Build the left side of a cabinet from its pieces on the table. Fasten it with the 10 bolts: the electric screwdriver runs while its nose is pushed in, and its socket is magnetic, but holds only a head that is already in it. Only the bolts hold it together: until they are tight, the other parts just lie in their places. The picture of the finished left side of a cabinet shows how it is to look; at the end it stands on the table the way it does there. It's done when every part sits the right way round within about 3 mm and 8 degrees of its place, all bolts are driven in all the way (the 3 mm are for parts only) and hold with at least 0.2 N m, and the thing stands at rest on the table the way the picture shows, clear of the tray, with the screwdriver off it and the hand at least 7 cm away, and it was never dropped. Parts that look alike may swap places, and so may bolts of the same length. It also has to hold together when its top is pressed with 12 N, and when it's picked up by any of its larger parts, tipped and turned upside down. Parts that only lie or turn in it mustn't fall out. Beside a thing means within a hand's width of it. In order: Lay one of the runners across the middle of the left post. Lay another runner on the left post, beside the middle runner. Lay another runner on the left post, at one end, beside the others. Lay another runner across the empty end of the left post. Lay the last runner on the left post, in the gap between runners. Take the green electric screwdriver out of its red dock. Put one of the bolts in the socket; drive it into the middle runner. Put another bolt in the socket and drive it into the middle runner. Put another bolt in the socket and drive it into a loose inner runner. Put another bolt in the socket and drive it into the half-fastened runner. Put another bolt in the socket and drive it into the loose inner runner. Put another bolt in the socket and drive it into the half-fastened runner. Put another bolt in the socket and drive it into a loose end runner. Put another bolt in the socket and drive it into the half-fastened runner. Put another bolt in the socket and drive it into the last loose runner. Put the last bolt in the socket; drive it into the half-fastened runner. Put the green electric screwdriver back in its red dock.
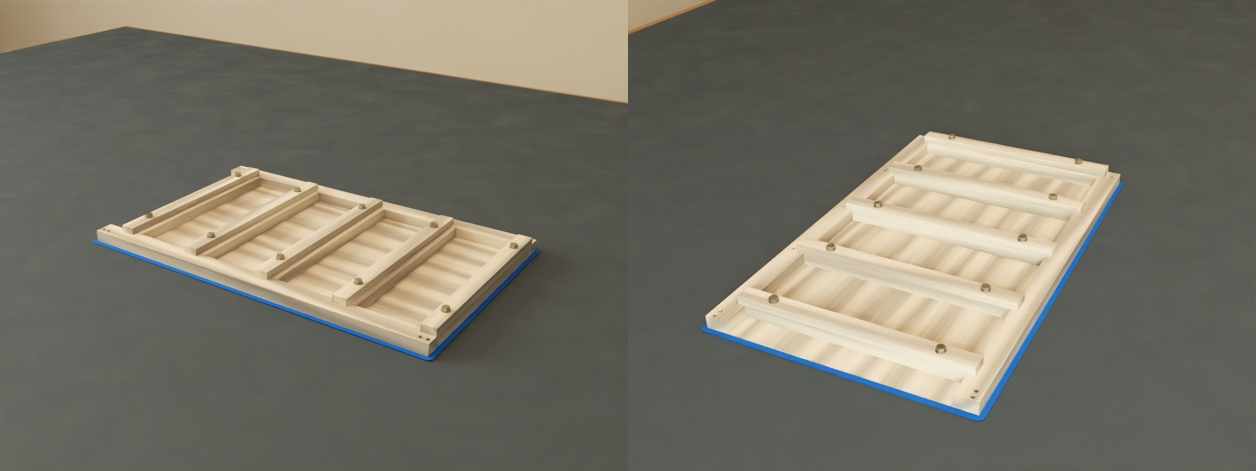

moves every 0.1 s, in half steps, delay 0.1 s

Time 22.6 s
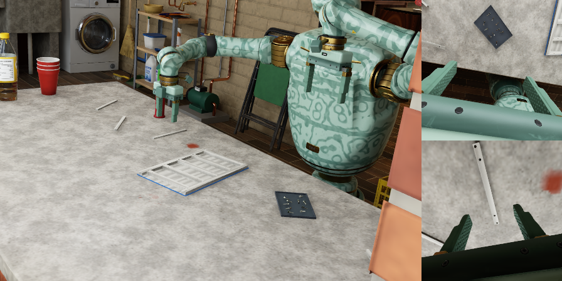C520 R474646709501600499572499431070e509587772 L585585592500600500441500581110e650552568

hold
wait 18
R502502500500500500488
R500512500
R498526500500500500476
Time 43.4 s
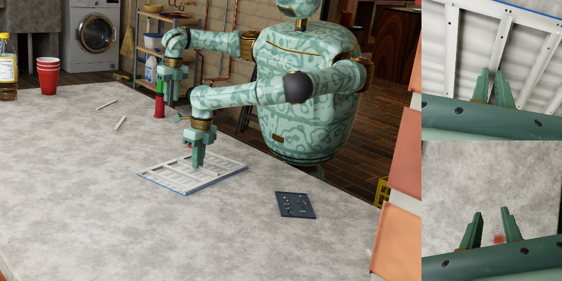C520 R477633723501600500580499560031e483585795 L505661633501600499562500578023e568583606

hold
L500494500500500500506
L500486500
L502474500500500500517
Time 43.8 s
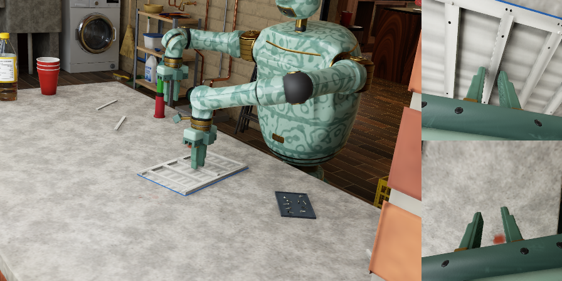C520 R477632722501600500580499560031e483585795 L505659633501600499562500578027e568582605

L502460500
L500456500500500500505
L500464502
L500478502
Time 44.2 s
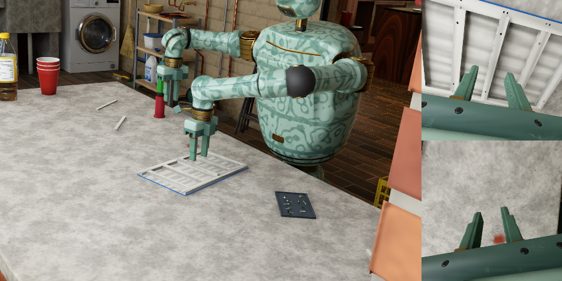C520 R477632723501600500580499560031e483585795 L505651633501600499562500578044e569577605

L502490500
hold
hold
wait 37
R500500500500500500505
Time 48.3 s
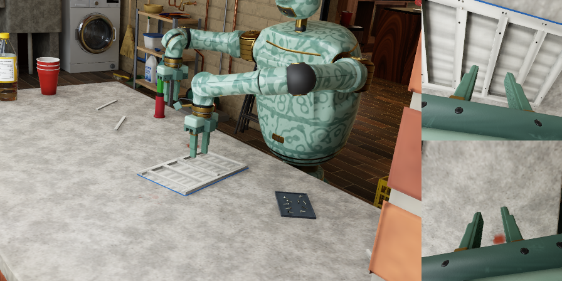C520 R477632723501600500580499560031e483585795 L505650633501600499562500578044e569576605

R490502503500504500500
R476506505500512500504
R454512506500520500500
R436518507500528500508
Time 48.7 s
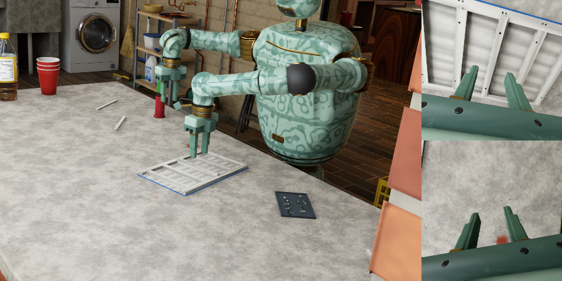C520 R473634723502600500584499555040e483586795 L505650633501600499562500578044e569576605

R422522510500532502500
R417522512500534502508
R417520514500536502500
R415518514500536502508
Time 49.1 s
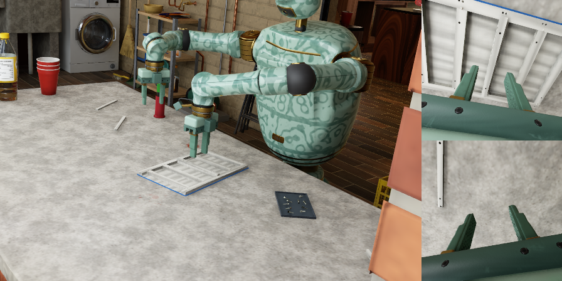C520 R455639725502600500595498532056e482588792 L505650633501600499562500578044e569576605

R415520514500536502500
R419520512500534502505
R428518510500530502500
R440518507500526502500
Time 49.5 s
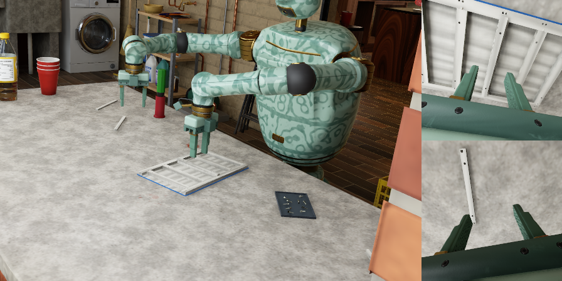C520 R437643728502600500600498506069e479590786 L505650633501600499562500578044e569576605

R460516506500518502500
R478512503500510502500
R490506501
R496500500500500502505
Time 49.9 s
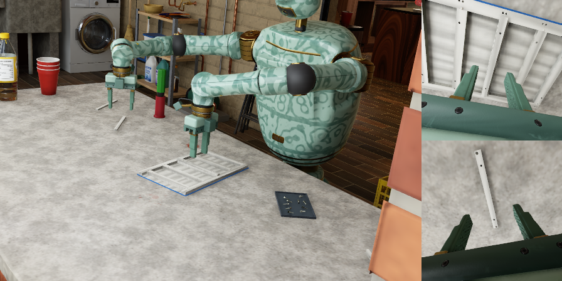C520 R429647729502600499600498494069e478591782 L505650633501600499562500578044e569576605

R500498500
R502498500500500502496
hold
hold
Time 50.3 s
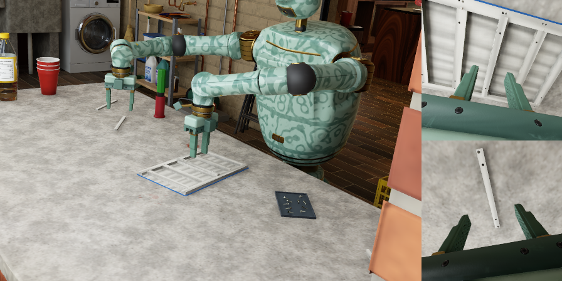C520 R428647729501600500600499494070e478591783 L505650633501600499562500578044e569576605

hold
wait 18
R500500500500500500488
R500510496
R500522492500500498465
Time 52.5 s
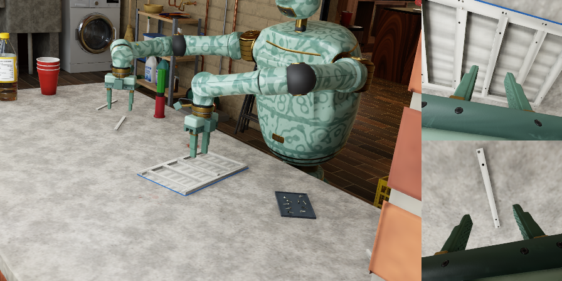C520 R428648729501600500600499494058e478592782 L505650633501600499562500578044e569576605

R499536488
R499548486500502500491
R499544490
R500534492
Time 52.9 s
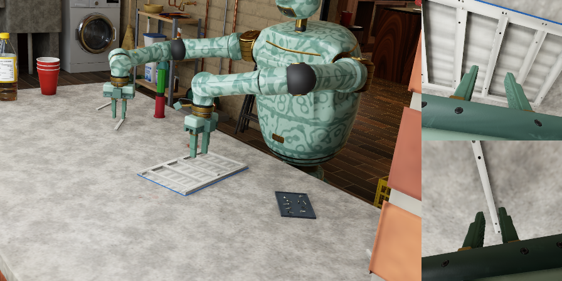C520 R428657726502600500600498493024e478596779 L505650633501600499562500578044e569576605

R502526496
R502520500
hold
hold
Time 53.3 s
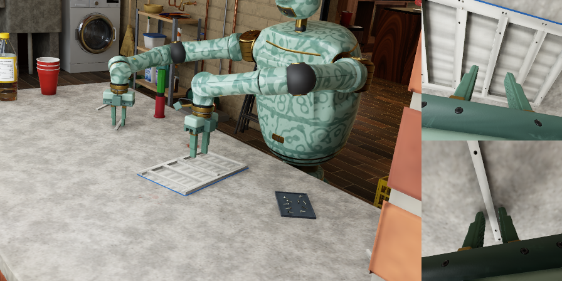C520 R428662726501600500600499493024e478598778 L505650633501600499562500578044e569576605

R502498500
R502500500500500500476
hold
R500498500
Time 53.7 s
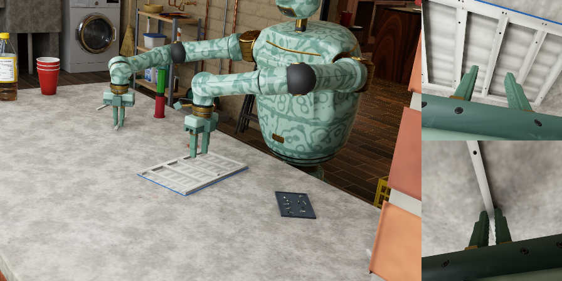C520 R428662726501600500600499493011e478598778 L505650633501600499562500578044e569576605

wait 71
R502496500
R502484500
R500466500
R502440502
